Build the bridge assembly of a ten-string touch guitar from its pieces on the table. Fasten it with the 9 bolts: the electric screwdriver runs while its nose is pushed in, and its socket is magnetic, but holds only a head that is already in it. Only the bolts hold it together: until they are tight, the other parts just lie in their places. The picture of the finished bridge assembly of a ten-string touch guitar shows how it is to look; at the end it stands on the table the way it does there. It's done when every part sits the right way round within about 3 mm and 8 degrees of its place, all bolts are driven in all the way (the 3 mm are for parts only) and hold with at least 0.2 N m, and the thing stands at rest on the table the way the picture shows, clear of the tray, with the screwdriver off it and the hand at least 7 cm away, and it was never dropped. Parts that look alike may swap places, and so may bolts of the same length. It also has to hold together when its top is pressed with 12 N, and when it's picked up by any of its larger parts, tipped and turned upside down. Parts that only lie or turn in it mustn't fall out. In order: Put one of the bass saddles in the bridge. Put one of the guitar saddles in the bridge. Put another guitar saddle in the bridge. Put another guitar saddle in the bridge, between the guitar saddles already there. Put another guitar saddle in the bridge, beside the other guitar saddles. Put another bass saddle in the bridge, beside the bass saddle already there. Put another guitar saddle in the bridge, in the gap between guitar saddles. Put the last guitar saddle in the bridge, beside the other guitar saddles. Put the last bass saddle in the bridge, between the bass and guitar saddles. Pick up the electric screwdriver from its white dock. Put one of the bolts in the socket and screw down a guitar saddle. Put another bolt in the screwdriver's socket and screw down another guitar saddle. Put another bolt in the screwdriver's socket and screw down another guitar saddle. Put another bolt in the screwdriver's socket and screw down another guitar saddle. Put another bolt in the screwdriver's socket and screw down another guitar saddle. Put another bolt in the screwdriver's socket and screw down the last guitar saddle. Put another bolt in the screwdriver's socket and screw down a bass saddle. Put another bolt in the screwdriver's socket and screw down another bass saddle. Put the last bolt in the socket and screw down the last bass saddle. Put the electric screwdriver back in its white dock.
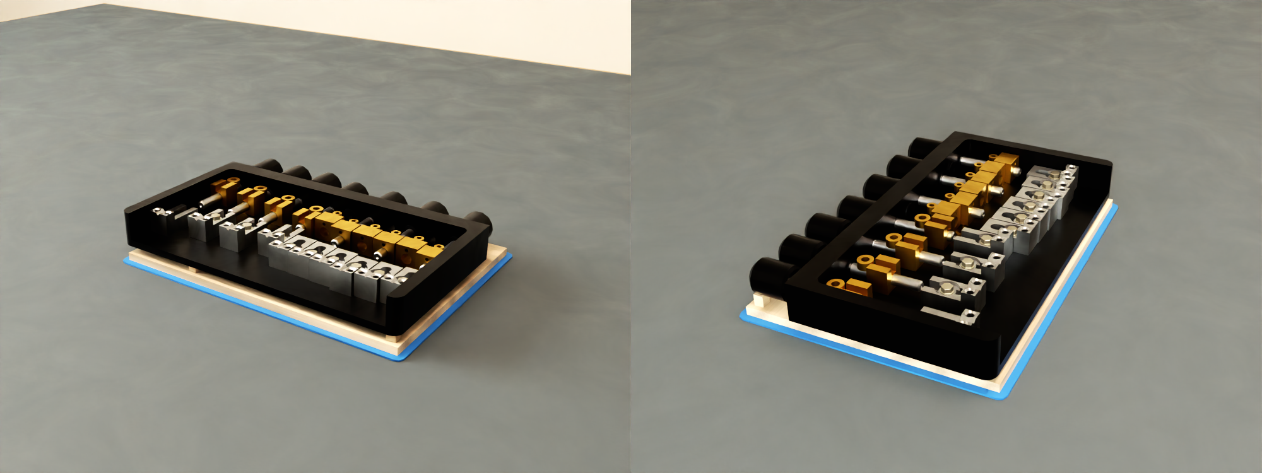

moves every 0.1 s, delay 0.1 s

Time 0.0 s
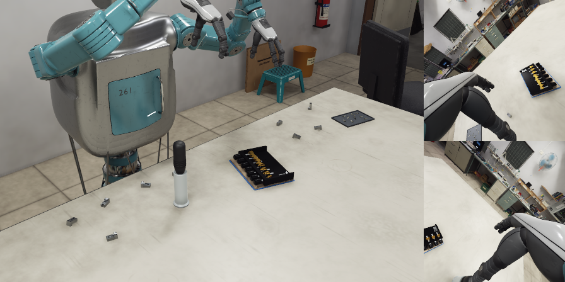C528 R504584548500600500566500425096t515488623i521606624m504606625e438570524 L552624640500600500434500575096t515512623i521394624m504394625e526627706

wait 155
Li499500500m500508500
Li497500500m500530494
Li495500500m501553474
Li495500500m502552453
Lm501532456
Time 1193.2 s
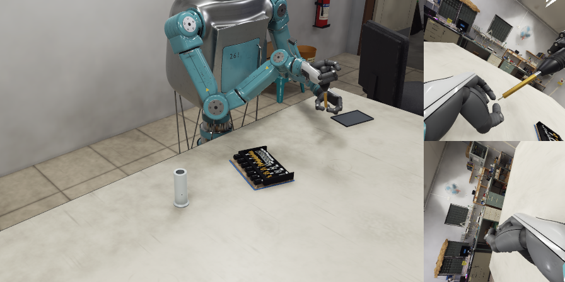C528 R612622611596474486499544410000t536563603i519534572m505534571e510667637 L609672634453530417413498549003t517466607i518440608m507457574e594670756

hold
hold
hold
hold
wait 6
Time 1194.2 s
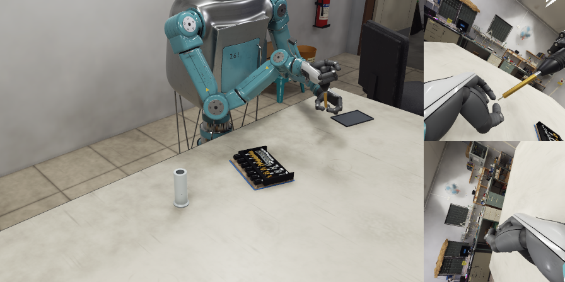C528 R612622611596474486499544410000t536563603i519534572m505534571e510667637 L609672634453530417413498549003t517466607i518440608m507457574e594670756

hold
hold
hold
hold
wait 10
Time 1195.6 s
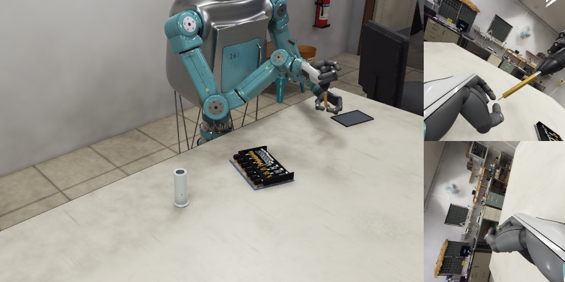C528 R612622611596474486499544410000t536563603i519534572m505534571e510667637 L609672634453530417413498549003t517466607i518440608m507457574e594670756

hold
hold
hold
hold
hold
Rm500510485
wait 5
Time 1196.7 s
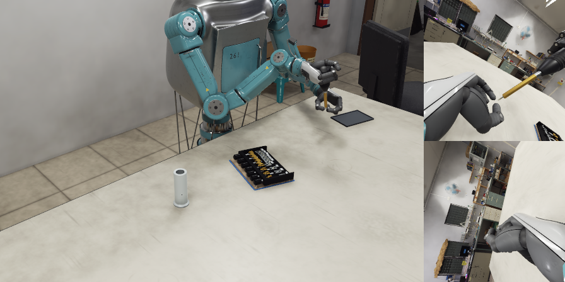C528 R612622611596474486499544410000t536563603i519534572m505533571e510667637 L609672634453530417413498549003t517466607i518440608m507457574e594670756

hold
hold
hold
hold
Rm500511486
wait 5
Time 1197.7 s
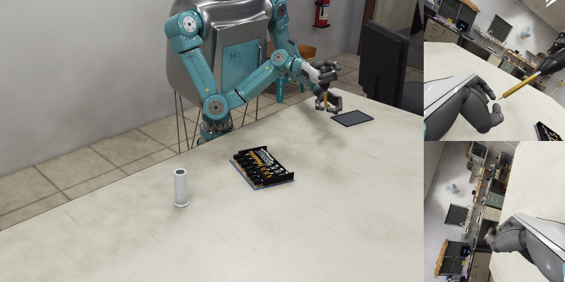C528 R612622611596474486499544410000t536563603i519534572m505533571e510667637 L609672634453530417413498549003t517466607i518440608m507457574e594670756

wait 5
Ri503510484
hold
hold
hold
hold
Rm501511486
hold
hold
Ri502510484
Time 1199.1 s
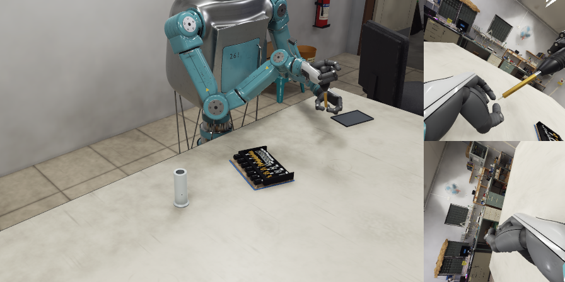C528 R612622611596474486499544410000t536563603i520534572m506534571e510667637 L609672634453530417413498549003t517466607i518440608m507457574e594670756

hold
hold
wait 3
Rm500510486
hold
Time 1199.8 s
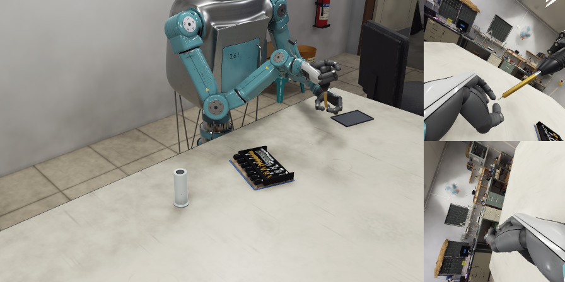C528 R612622611596474486499544410000t536563603i520534572m506534571e510667637 L609672634453530417413498549003t517466607i518440608m507457574e594670756

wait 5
Rm500511486
Re499499496 L500501501
R499498500e500498492 L501504502
R494495494499501501500 L503505505
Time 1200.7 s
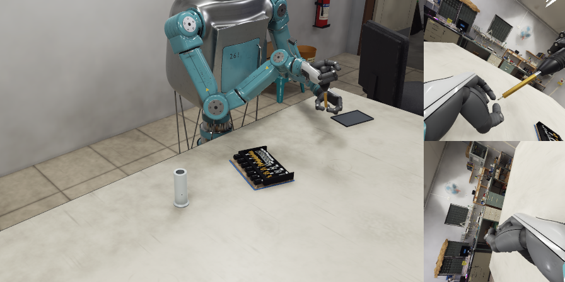C528 R612622611596474487499544410000t536563603i520534572m506534571e510666637 L609672634453530417413498549003t517466607i518440608m507457574e594670756

R485493482496503503500e491498482 L506505510
R476492471493504505500 L510501518
R469493465492505507500e476497472 L513498526
R467495462491506507500 L516495531
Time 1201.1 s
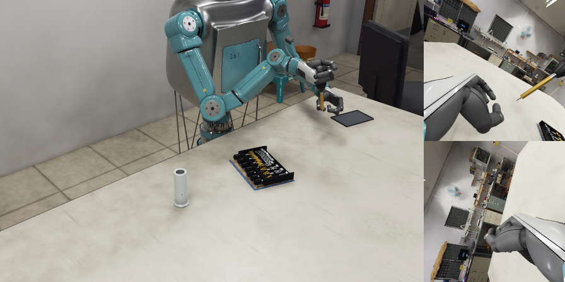C528 R606620604596477484494538408000t536563603i520534572m506534571e506666630 L611674639453530417413498549003t517466607i518440608m507457574e596668761

R466499461491506507500 L517495533
R466504462491506508500 L517495532
R467508462490506508500i501510484 L518494531
R469513464490506507500 L518492531
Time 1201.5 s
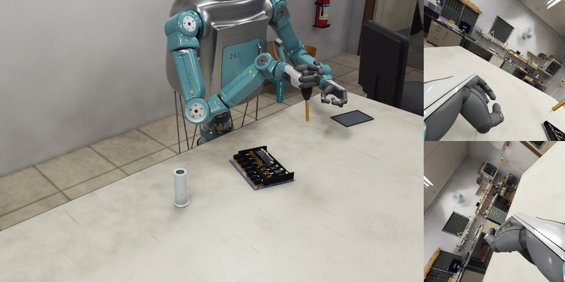C528 R592620588597484479483524405000t536563603i520534572m506534571e493665620 L619672652453530417413499548003t517466607i518440608m507457574e603658774

R471519465491506507500 L518490531
R473526468491506507500i502510484m500510486e467504504 L517487530
R476533471492506506500e474510517 L516484529
R481536477493505505500e483513524 L515482528
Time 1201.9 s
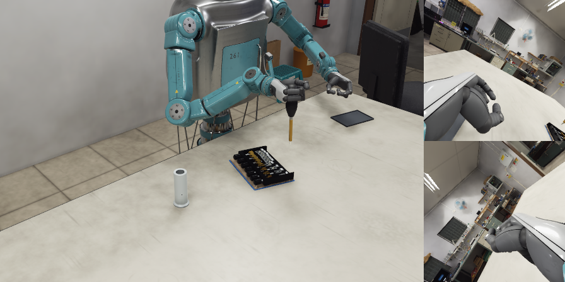C528 R579628572596491473474508404000t535563603i519535572m505534571e478665618 L626668665453530417413498548003t517466607i518440608m507457574e610642786

R486532485495504504500e492514528 L515479527
R491524492497503503500 L513478524
R496512497 L511479520
R499504499 L509481518e501466509
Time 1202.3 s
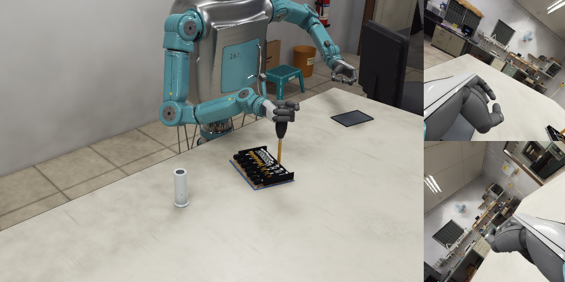C528 R572641565595494468468499405000t535563603i519535572m505533571e473670628 L633659677453530417413498549003t517466607i518440608m507457574e616621794

R500501500 L508483516
R500501501 L508486514
L506491509
Ri503510484 L503497505
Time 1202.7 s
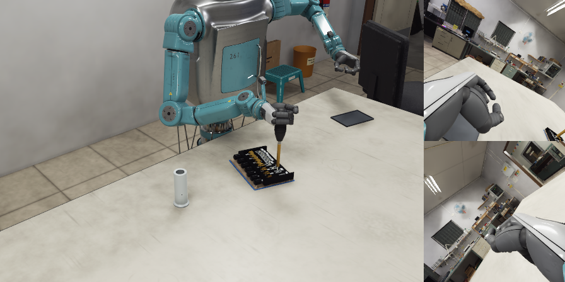C528 R572643565594493468468499405000t535563603i519535572m505533571e473671629 L636652684453530417413498549003t517466607i518440608m507457574e615609797

R501500500
hold
hold
hold
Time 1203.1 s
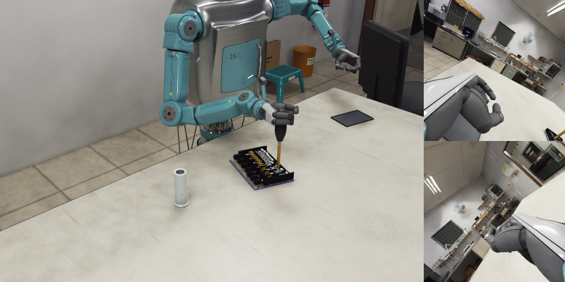C528 R572643565594494468467499405000t536563603i520534572m505533571e473671629 L637651685453530417413499548003t517466607i518440608m507457574e614609798

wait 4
R500501500e502503506
R500503500
R501505501500499500500e504504510
R501504500i502510484
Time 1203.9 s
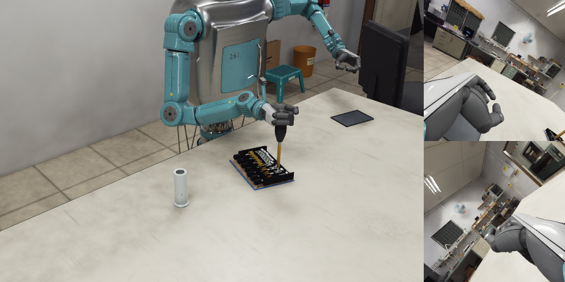C528 R572644565594494468468499405000t536563603i520534572m505533571e474672631 L637651685453530417413499548003t517466607i518440608m507457574e614610798

R501503500
hold
hold
hold
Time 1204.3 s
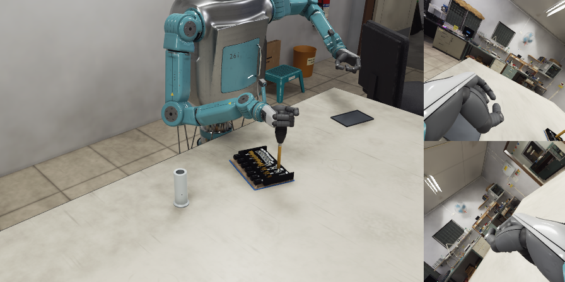C528 R573644565595493468468498405000t536563603i520534572m505533571e474672633 L637651685453530417413499548003t517466607i518440608m507457574e614610798

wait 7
R500499500
R499498500
hold
hold
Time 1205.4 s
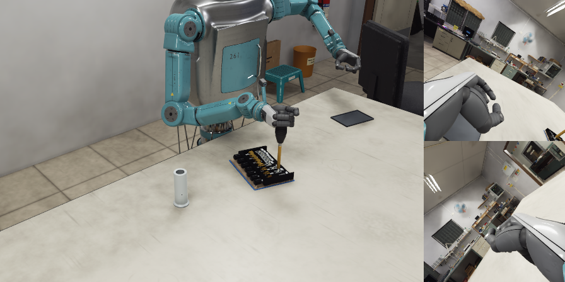C528 R573644565595494468468499405000t536563603i520534572m505533571e474672633 L637651685453530417413499548003t517466607i518440608m507457574e614610798

R500501501
R501503501
hold
hold
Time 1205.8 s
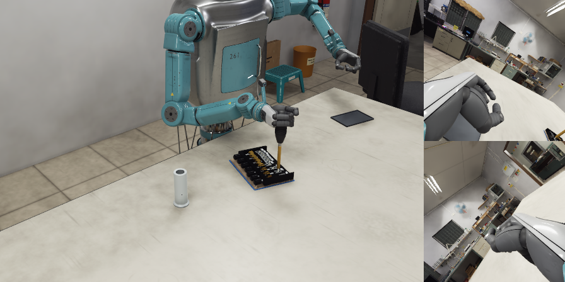C528 R573644565595493468468498405000t536563603i520534572m505533571e474672633 L637651685453530417413499548003t517466607i518440608m507457574e614609798

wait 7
Rm500510485
R500499500
R499498500
R499497499
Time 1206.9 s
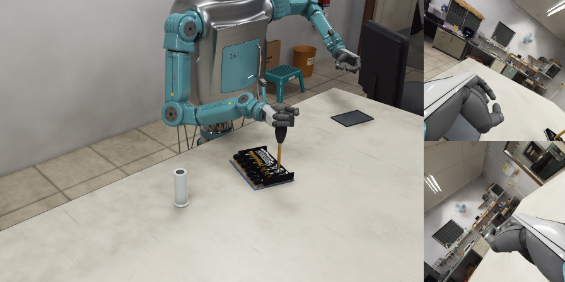C528 R573644565595494468468498405000t536563603i520534572m505533571e474672633 L637651685453530417413499548003t517466607i518440608m507457574e614610798

R500498499
R500501499
R500504500
hold
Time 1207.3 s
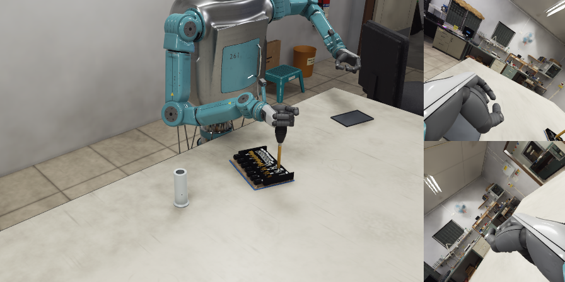C528 R573644565595493468468499405000t536563603i520534572m505533571e475672633 L637651685453530417413499548003t517466607i518440608m507457574e614610798

hold
hold
hold
Rm501511486
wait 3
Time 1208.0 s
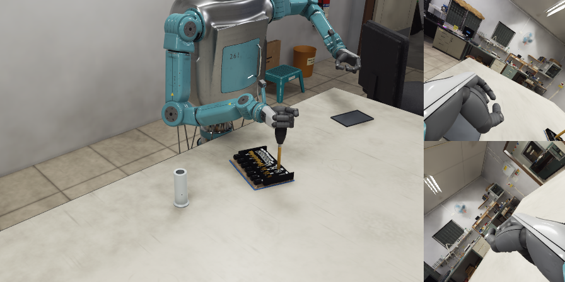C528 R573645565595493468468499405000t536563603i520534572m506533571e475673634 L637651685453530417413499548003t517466607i518440608m507457574e614610798

hold
Rm500511486
R501501500
R501502500
R499501499
R497500498
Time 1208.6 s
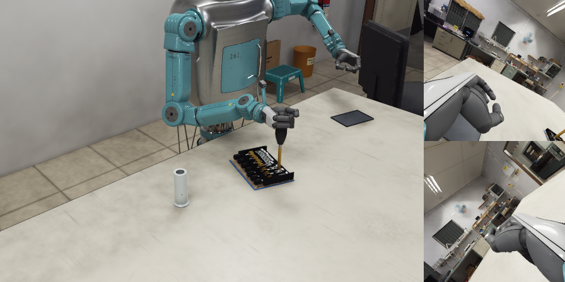C528 R573646565595493469468499405000t536563603i520534572m506533571e475673634 L637651685453530417413499548003t517466607i518440608m507457574e614610798

R497500499
R498501500
R500502500
R500503500
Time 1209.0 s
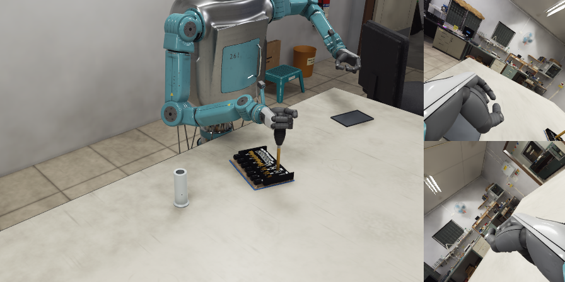C528 R572646564595493468468499405000t536563603i520534572m506533571e474673634 L637651685453530417413499548003t517466607i518440608m507457574e614610798

hold
hold
hold
Rm499511486
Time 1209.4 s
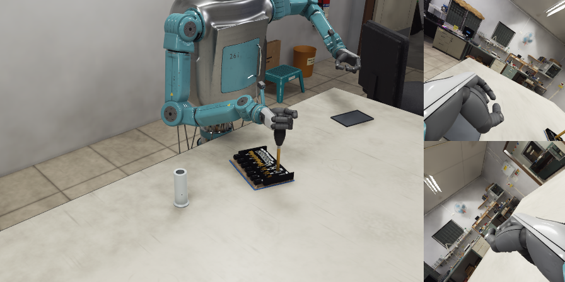C528 R572646565595493468468499405000t536563603i520535572m506534571e474673634 L637651685453530417413499548003t517466607i518440608m507457574e614610798

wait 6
R500500499m500510486
R499498499
R499498500
R499499501
R500501501
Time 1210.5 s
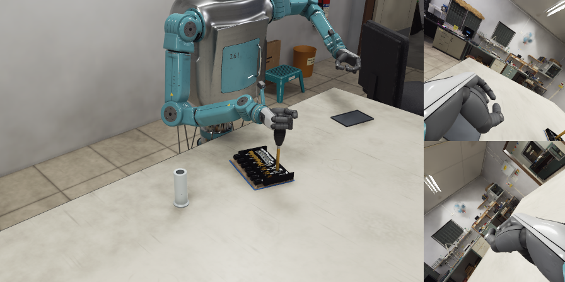C528 R572646564595493468468499405000t536563603i520534572m505533571e474673634 L637651685453530417413499548003t517466607i518440608m507457574e614610798

R501502500m501511486
R501502500
hold
hold
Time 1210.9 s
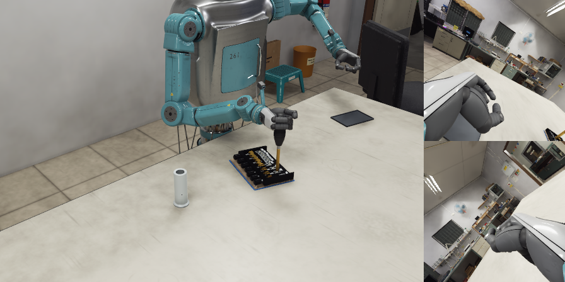C528 R572647565595493468468498405000t536563603i520535572m506534571e474673635 L637651685453530417413499548003t517466607i518440608m507457574e614610798

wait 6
Rm500510486
R500502499
R500504499
R500505499
R500505500
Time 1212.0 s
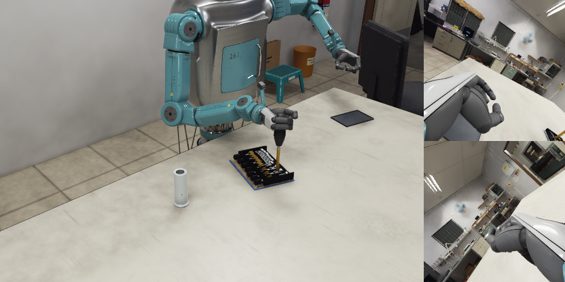C528 R572647564595494469468498405000t536563603i520535572m506533571e474673635 L637651685453530417413499548003t517466607i518440608m507457574e614610798

hold
hold
Ri501510484m499510485
hold
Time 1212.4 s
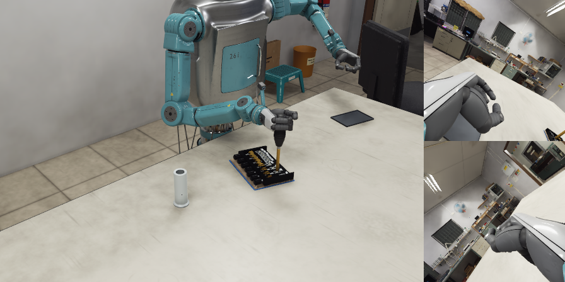C528 R572647564595494468468498405000t536563603i520535572m506533571e474673635 L637651685453530417413499548003t517466607i518440608m507457574e614610798

hold
Ri502510484
R499501500
R499499500
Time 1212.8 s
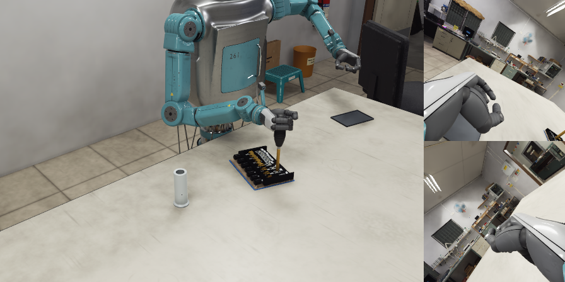C528 R572647564595494468468498405000t536563603i519534572m505533571e474673635 L637651685453530417413499548003t517466607i518440608m507457574e614610798

hold
R500500500m500511486
hold
hold
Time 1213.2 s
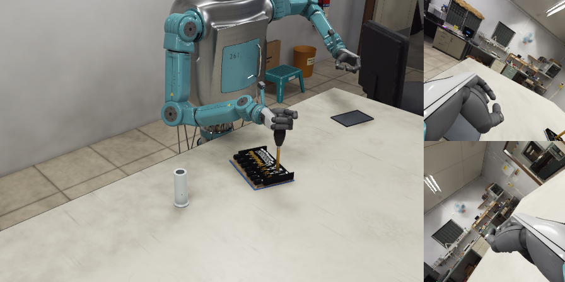C528 R572647565595494468468499405000t536563603i519534572m505533571e474673635 L637651685453530417413499548003t517466607i518440608m507457574e614610798

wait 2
R500502500m501511486
R500503499
R500504499
R500504500
R500504500
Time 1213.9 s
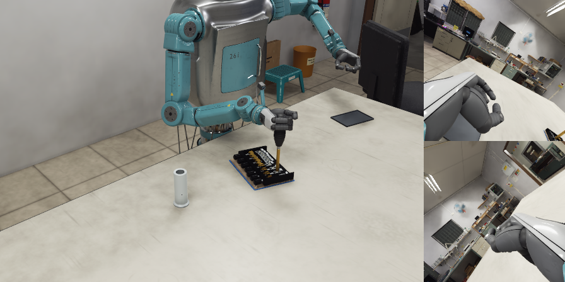C528 R572647564595494468468498405000t536563603i519535572m506534571e474673635 L637651685453530417413499548003t517466607i518440608m507457574e614610798

hold
hold
hold
hold
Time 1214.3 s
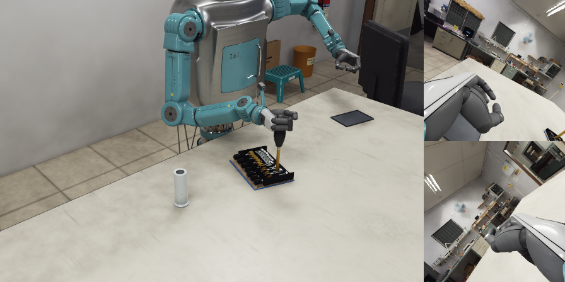C528 R572648565595494468468498405000t536563603i519535572m506534571e474673635 L637651685453530417413499548003t517466607i518440608m507457574e614610798

Ri503510484
R500500500
R500498500m500510486
R500498500
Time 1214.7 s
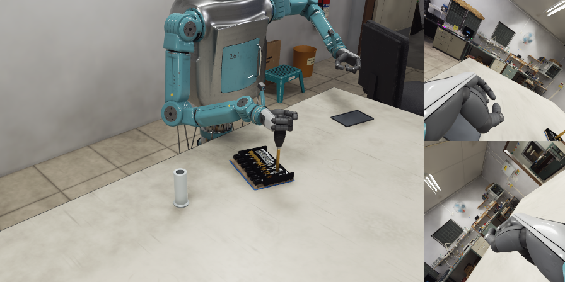C528 R572647565595494468468498405000t536563603i520534572m506534571e474673635 L637651685453530417413499548003t517466607i518440608m507457574e614610798

Ri502510484
R500499500
hold
Rm499510486
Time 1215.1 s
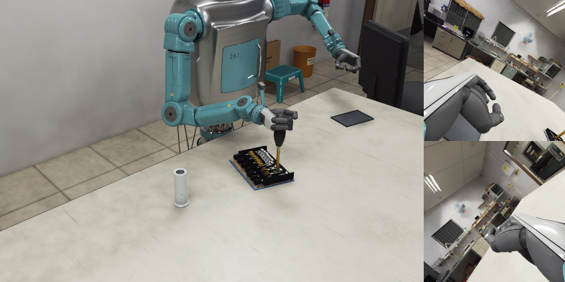C528 R572647564595494468468498405000t536563603i520534572m506533571e474673635 L637651685453530417413499548003t517466607i518440608m507457574e614610798

hold
R500500500
R500502499
R500504499
R500505500
R500505500m500511486e504503509
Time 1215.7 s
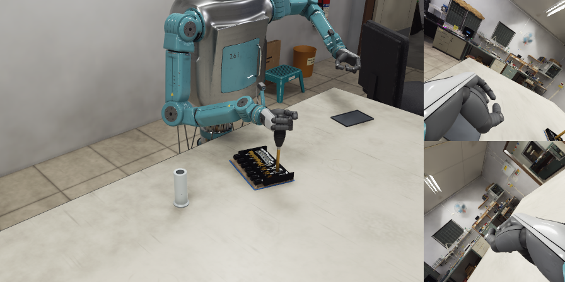C528 R572647564595493469468498405000t536563603i520534572m505533571e474673635 L637651685453530417413499548003t517466607i518440608m507457574e614609798

hold
R499504499
hold
R500504500m500510486
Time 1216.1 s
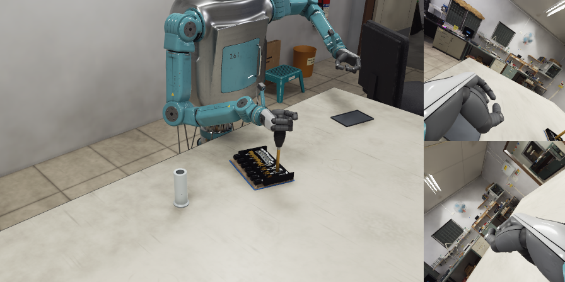C528 R572648564595494469468498405000t536563603i520534572m505533571e475674637 L637651685453530417413499548003t517466607i518440608m507457574e614610798

R500504500
R500504500
hold
hold
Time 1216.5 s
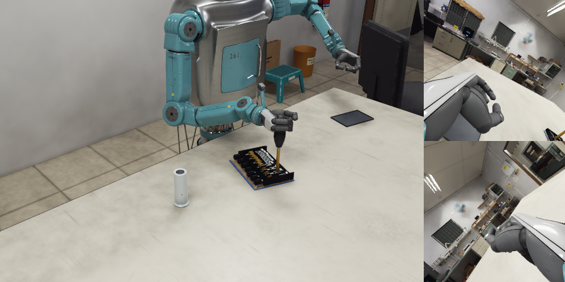C528 R572648564595494468468498405000t536563603i520534572m505533571e475674637 L637651685453530417413499548003t517466607i518440608m507457574e614610798

R500504499
hold
Rm501511486
R499504500
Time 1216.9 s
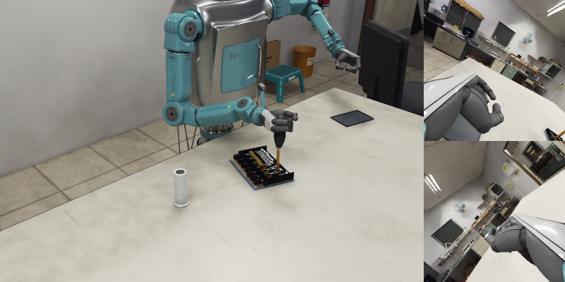C528 R572648564595494469468498405000t536563603i520534572m505533571e475674637 L637651685453530417413499548003t517466607i518440608m507457574e614610798

hold
hold
R500504500i501510484
hold
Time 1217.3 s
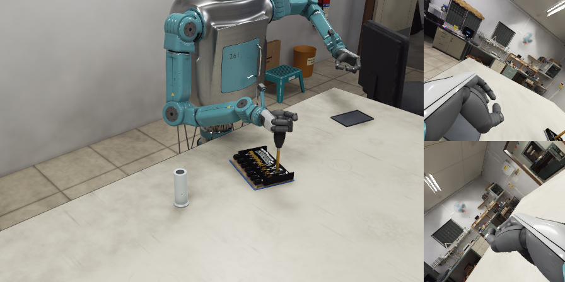C528 R572648564595494469468498405000t536563603i520535572m506534571e475674637 L637651685453530417413499548003t517466607i518440608m507457574e614610798

Rm500510486
hold
Ri502510484m499510486
hold
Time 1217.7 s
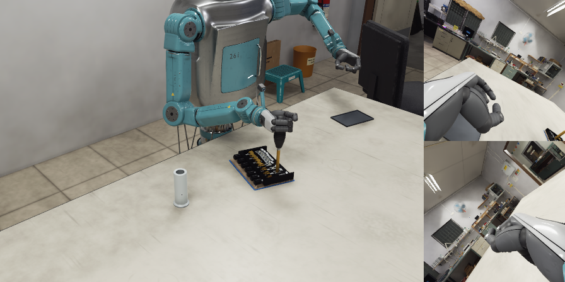C528 R572649564595494469468498405000t536563603i519535572m506533571e475674637 L637651685453530417413499548003t517466607i518440608m507457574e614610798

hold
hold
hold
R499502499m500511486
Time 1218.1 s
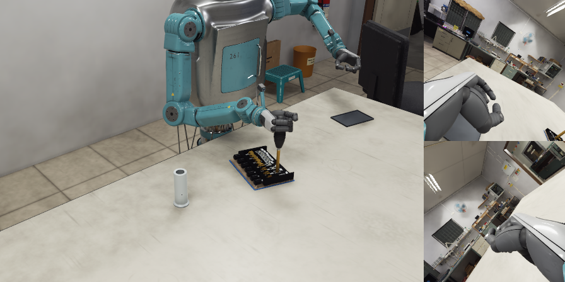C528 R572649565595494469469498405000t536563603i519534572m505533571e475674637 L637651685453530417413499548003t517466607i518440608m507457574e614610798

R499499500
R499497500
hold
hold
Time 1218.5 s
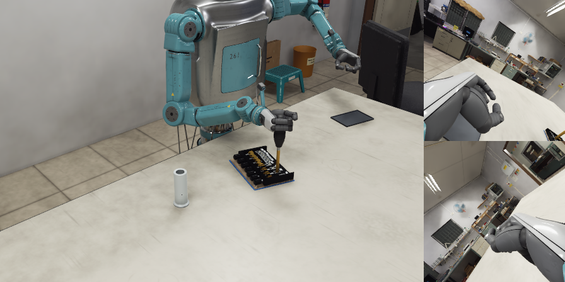C528 R572648564595494468468499405000t536563603i519534572m505533571e475674637 L637651685453530417413499548003t517466607i518440608m507457574e614610798

hold
hold
hold
Ri502510485
hold
hold
hold
Rm501511486
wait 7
Ri503510485
hold
hold
Rm500511487
Ri502510485
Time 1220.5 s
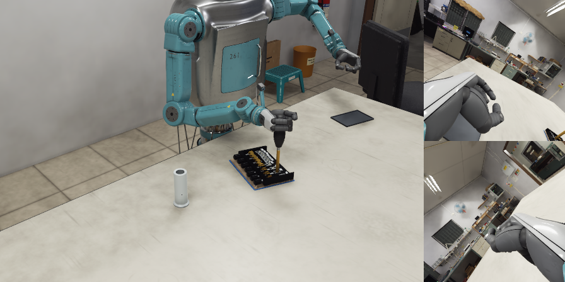C528 R572648564595493469468498405000t536563603i520534572m506533571e475674638 L637651685453530417413499548003t517466607i518440608m507457574e614610798

hold
hold
hold
hold
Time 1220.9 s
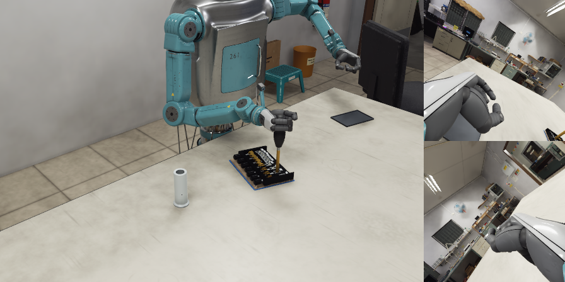C528 R572648564595493469468498405000t536563603i520535572m506534571e475674638 L637651685453530417413499548003t517466607i518440608m507457574e614610798

hold
hold
hold
Rm500511486
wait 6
R500499500
R500497500
R500492500500501500500
R496479498500502500500
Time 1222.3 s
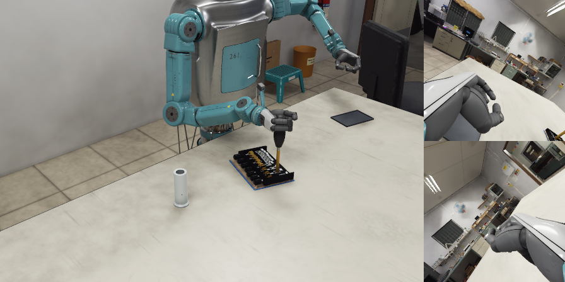C528 R572648564595493468468499405000t536563603i520535572m505534571e475674638 L637651685453530417413499548003t517466607i518440608m507457574e614610798

R490469497500504501500
R478464495500507501500i502510484
R467464493500510501500e488495488
R459468492500511501500m500510485
